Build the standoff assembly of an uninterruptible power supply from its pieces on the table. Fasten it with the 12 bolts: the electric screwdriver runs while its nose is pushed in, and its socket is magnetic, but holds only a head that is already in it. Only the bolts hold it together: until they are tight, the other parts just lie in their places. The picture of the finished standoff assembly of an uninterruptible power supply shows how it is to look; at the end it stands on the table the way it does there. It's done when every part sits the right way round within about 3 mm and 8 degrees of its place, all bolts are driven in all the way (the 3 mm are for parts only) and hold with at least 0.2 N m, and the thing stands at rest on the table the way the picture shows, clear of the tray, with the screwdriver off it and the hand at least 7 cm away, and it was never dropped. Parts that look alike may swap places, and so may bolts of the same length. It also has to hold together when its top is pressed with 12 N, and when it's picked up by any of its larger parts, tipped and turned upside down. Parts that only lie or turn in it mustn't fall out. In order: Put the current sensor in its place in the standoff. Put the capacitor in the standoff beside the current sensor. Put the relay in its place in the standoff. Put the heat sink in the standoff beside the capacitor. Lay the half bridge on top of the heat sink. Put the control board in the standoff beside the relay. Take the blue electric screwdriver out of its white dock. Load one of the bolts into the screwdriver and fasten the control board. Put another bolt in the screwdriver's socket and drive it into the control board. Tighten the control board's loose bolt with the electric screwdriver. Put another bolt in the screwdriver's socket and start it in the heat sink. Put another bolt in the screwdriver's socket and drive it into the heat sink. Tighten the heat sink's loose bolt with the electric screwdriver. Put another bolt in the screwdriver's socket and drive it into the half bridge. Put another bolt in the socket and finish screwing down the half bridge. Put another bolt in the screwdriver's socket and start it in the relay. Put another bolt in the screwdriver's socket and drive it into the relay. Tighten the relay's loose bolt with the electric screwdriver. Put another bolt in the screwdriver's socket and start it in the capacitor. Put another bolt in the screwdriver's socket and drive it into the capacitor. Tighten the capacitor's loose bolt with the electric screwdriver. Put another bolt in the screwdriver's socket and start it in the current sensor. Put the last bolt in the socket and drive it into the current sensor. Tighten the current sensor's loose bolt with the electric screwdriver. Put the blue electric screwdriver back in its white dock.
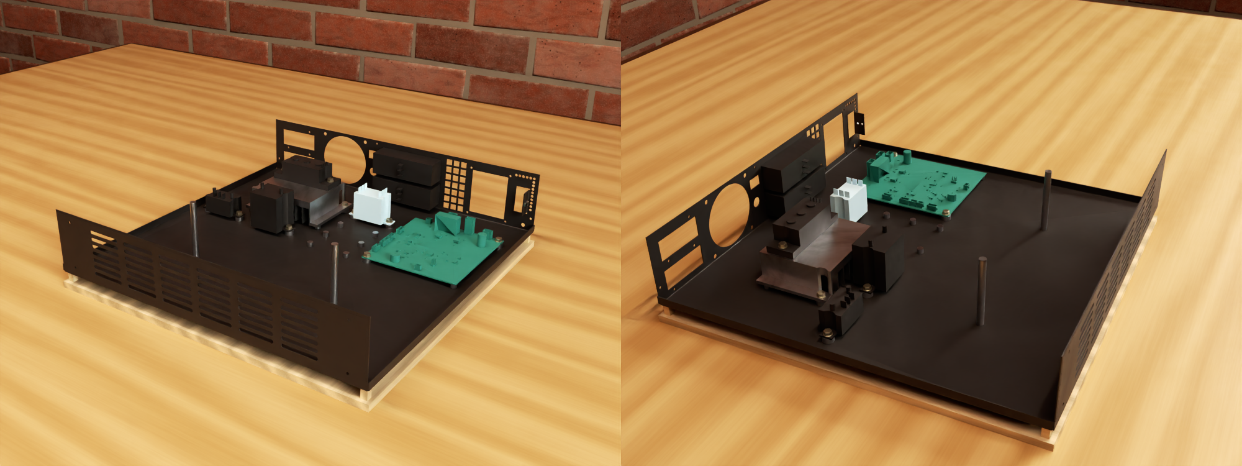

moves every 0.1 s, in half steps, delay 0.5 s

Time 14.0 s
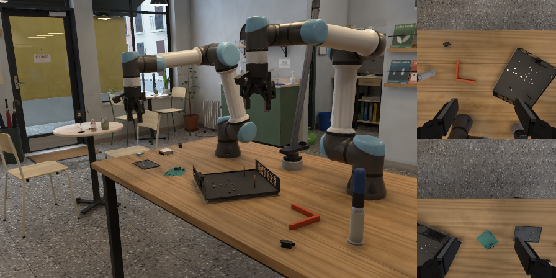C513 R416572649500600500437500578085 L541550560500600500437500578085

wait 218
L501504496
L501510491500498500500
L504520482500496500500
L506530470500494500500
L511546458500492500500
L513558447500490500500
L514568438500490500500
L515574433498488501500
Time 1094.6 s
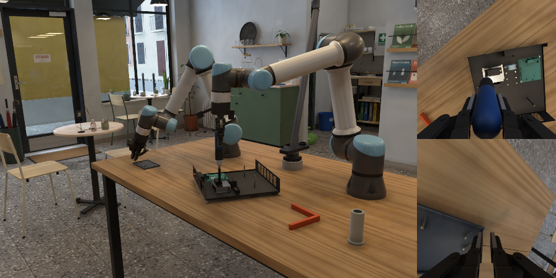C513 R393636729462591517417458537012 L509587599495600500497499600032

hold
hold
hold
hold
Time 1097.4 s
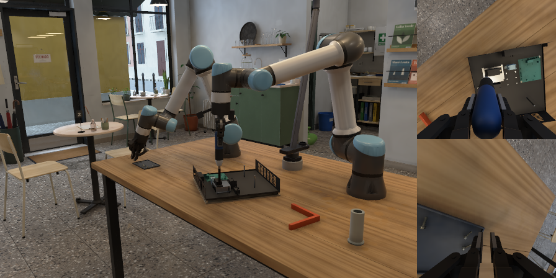C513 R393636729462591517417458537012 L509587599495600500497499600032

hold
hold
hold
hold
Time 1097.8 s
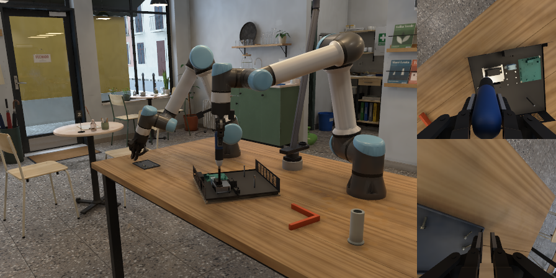C513 R393636729462591517417458537012 L509587599495600500497499600032

hold
hold
hold
hold
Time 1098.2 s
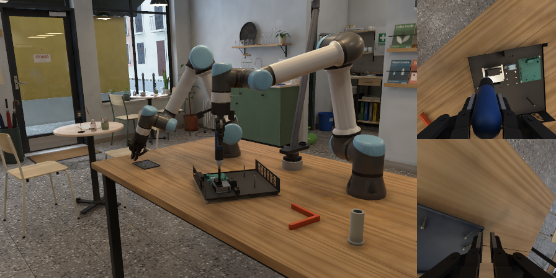C513 R393636729462591517417458537012 L509587599495600500497499600032

L500506500
hold
L500506500
L500506500
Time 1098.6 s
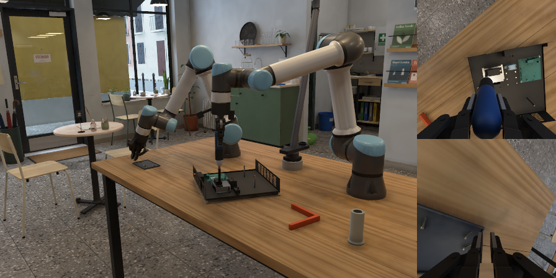C513 R393636729462591517417458537012 L509587599495600500497499600032

hold
L500506500
hold
L500508500
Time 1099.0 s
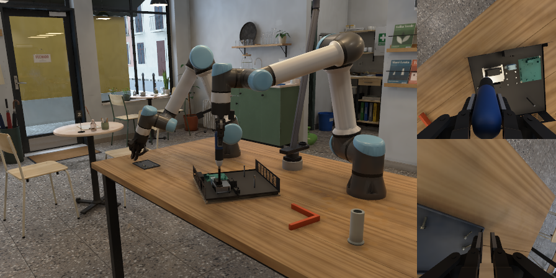C513 R393636729462591517417458537012 L509587599495600500497499600032

hold
hold
hold
hold
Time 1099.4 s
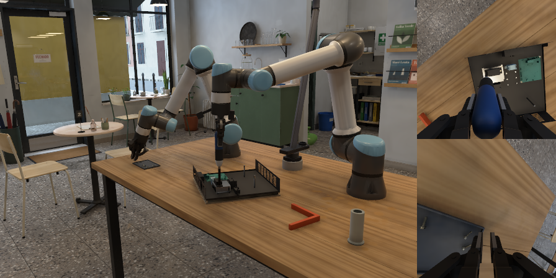C513 R393636729462591517417458537012 L509587599495600500497499600032

hold
hold
hold
hold
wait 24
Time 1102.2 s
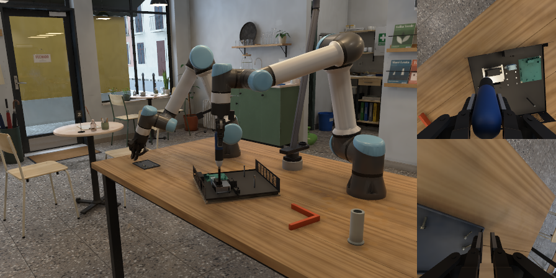C513 R393636729462591517417458537012 L509587599495600500497499600032

hold
hold
hold
hold
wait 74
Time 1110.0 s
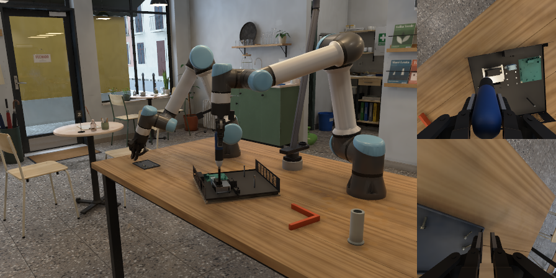C513 R393636729462591517417458537012 L509587599495600500497499600032

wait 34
R500502500500506500500 L500500500
R501504502500514500500 L500490500
R503506503500518500500 L502480499
R503506503500518500500 L502470499
R501508502500512500500 L498460505499500503500
R500508500 L494462513499500504500
R500508500 L490466531501500508500
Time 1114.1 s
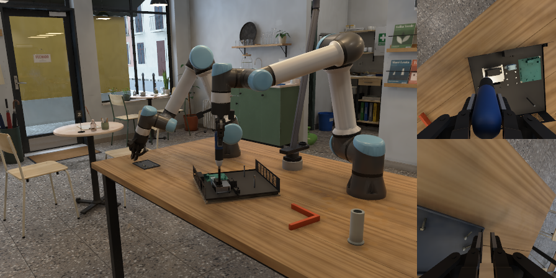C513 R393636729462591518418458540012 L509586599495600500497499600032

L483474548503500514500
R504504499 L478484569505500520500
R509502495 L472494582506500523500
R512500492 L466498597506500528500
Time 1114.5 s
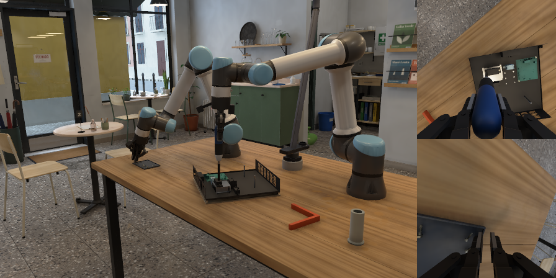C513 R394638729464591522423458548012 L509580600493600500497500600032

R512500492 L464500604506500530500
R510500492 L465500606506500530500
R510502492 L466502601506500530500
R512502492 L466502601506500530500
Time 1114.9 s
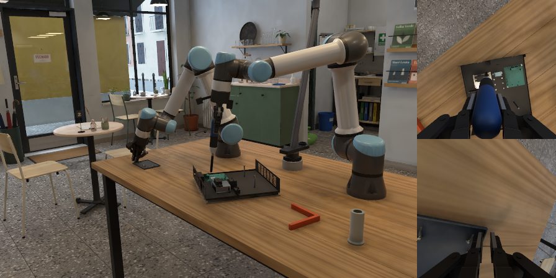C513 R395639729465591522423458548012 L505576612482598502497497600032

R513502493 L466502601506500530500
R513502493 L467502599506500530500
R513502493 L466504597506502530500
R513502493 L467508586507502525500
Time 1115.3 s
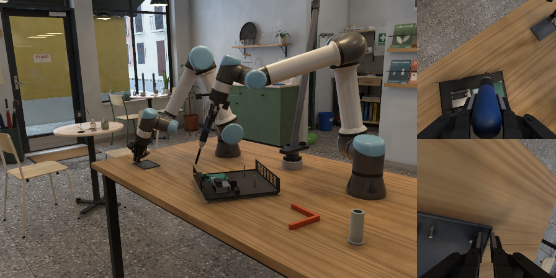C513 R397638727464591522423458548012 L497576634462592506498493600032

R511502494 L467512569505500520500
R511502494 L470516549503500516500
R513502493 L476516529
R509502495 L484512514502500506500
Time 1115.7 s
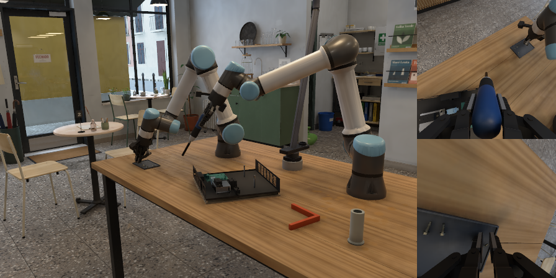C513 R399638726464591522423458548011 L489577656443582509500489599032

L491510505
R498498501 L496506501
R496494501
R496490501497504499500
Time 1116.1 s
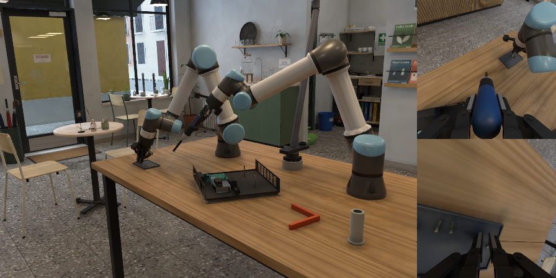C513 R402638724464591522423458548011 L483580670433574511502486599032

R498488501495510498500
R499490498487522494500
R501498497478534491500
R501502496475542490500
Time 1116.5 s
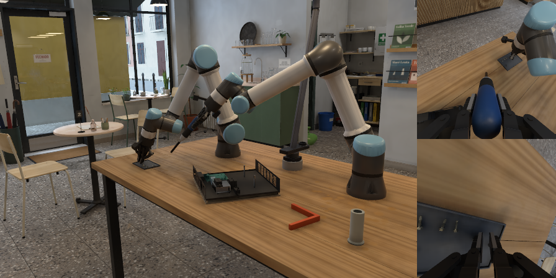C513 R403638724464591522423458548012 L481582671432573512502486599032

R501502496475546488500
R501502496476546487500
R502502495478546485500
R501502496481548481500
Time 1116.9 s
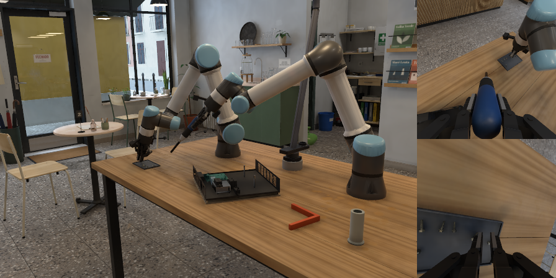C513 R402636724470593520429464560012 L481582671432573512502486599032

R501502496483546483500
R501502496486538486500
R501502496490528489500
R499502498495516493500
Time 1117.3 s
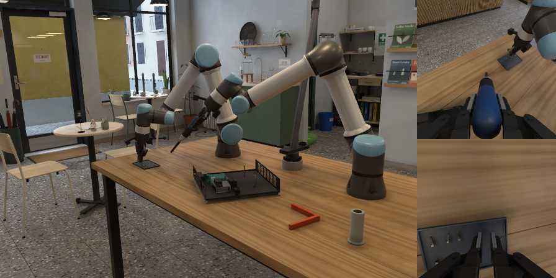C513 R402637723484598510453484587012 L481582671432573512502486599032

hold
R500500500499500498500
hold
hold
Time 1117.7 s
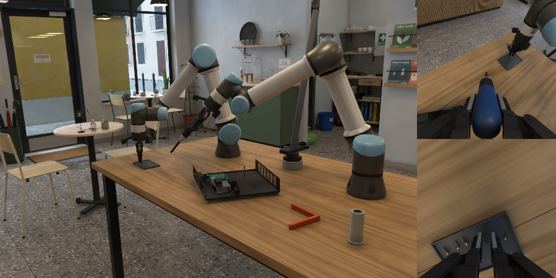C513 R403638722498600501482498598012 L481582671432573512502486599032

hold
hold
hold
hold
